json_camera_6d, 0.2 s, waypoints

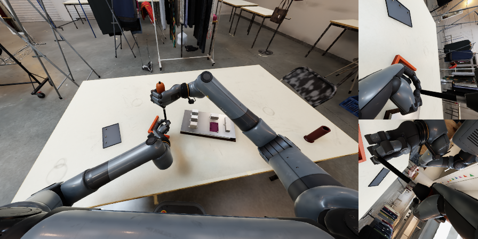R -126 -113 533, -88 -33 34, -47 70 -54, 0, tips 38 58 105, 24 37 70, 6 37 69, -13 33 63. L -68 3 630, 40 -76 51, 67 -13 -73, 0, tips 16 -40 107, 24 -49 109, 6 -45 65, -13 -42 58. Base. Camera 600, 0 -64 -77
{"right": {"position": [-0.126, -0.113, 0.533], "rotation": [0.060, 0.635, 0.770, -0.469, 0.700, -0.540], "gripper": 0.000, "thumb": [0.038, 0.058, 0.105], "index": [0.024, 0.037, 0.070], "middle": [0.006, 0.037, 0.069], "ring": [-0.013, 0.033, 0.063]}, "left": {"position": [-0.068, 0.003, 0.630], "rotation": [-0.624, -0.633, -0.458, 0.669, -0.130, -0.731], "gripper": 0.000, "thumb": [0.016, -0.040, 0.107], "index": [0.024, -0.049, 0.109], "middle": [0.006, -0.045, 0.065], "ring": [-0.013, -0.042, 0.058]}, "base": [0.000, 0.000, 0.000]}

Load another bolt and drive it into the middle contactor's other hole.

{"right": {"position": [-0.126, -0.113, 0.533], "rotation": [0.061, 0.631, 0.773, -0.467, 0.703, -0.537], "gripper": 0.000, "thumb": [0.037, 0.060, 0.104], "index": [0.023, 0.046, 0.056], "middle": [0.008, 0.045, 0.058], "ring": [-0.012, 0.044, 0.054]}, "left": {"position": [-0.069, 0.005, 0.632], "rotation": [-0.630, -0.617, -0.472, 0.682, -0.149, -0.716], "gripper": 0.000, "thumb": [0.018, -0.042, 0.106], "index": [0.024, -0.046, 0.107], "middle": [0.006, -0.045, 0.067], "ring": [-0.013, -0.042, 0.059]}, "base": [0.000, 0.000, 0.000]}
